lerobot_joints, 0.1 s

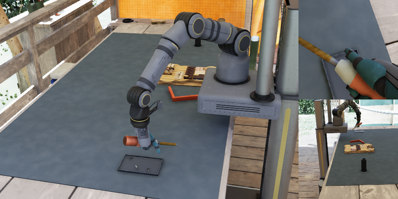R joints -50 58 8 74 -9 48 -56, 340 381 64, 28 -53 -80, -36 72 -60, 0, tips 58 79 66, 17 26 67, 4 21 56. Torso joints 587. Base. Camera 3 1454 831, 25 -85 -46, -97 -26 -4
{"j1.pos": -50.4, "j2.pos": 57.8, "j3.pos": 8.2, "j4.pos": 74.3, "j5.pos": -9.4, "j6.pos": 47.5, "j7.pos": -55.8, "grip.pos": 0, "thumb_x.pos": 57.6, "thumb_y.pos": 79.0, "thumb_z.pos": 65.6, "index_x.pos": 17.3, "index_y.pos": 25.9, "index_z.pos": 67.1, "middle_x.pos": 4.1, "middle_y.pos": 21.3, "middle_z.pos": 55.7, "t1.pos": 587.0, "forward.pos": 0.0, "left.pos": 0.0, "turn_left.pos": 0.0}

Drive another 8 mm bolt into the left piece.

{"j1.pos": -50.4, "j2.pos": 57.9, "j3.pos": 8.3, "j4.pos": 74.0, "j5.pos": -9.3, "j6.pos": 47.6, "j7.pos": -55.8, "grip.pos": 0, "thumb_x.pos": 54.3, "thumb_y.pos": 79.8, "thumb_z.pos": 67.5, "index_x.pos": 18.2, "index_y.pos": 25.0, "index_z.pos": 60.1, "middle_x.pos": 4.6, "middle_y.pos": 24.7, "middle_z.pos": 50.7, "t1.pos": 587.1, "forward.pos": -31.3, "left.pos": -32.3, "turn_left.pos": 0.0}
